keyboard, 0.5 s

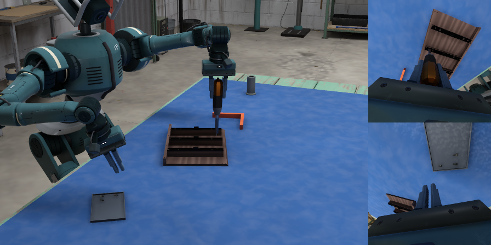R -205 665 1327, 33 93 15, -92 35 -14, 8. L 109 546 1645, -2 100 0, -100 -2 -6, 32. Base. Camera 747, -1 37 93, 100 1 0

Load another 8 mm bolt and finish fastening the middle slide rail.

R> a20 f14 s32 i8 e47 j15 L> d2 f7 w1 l1 x32
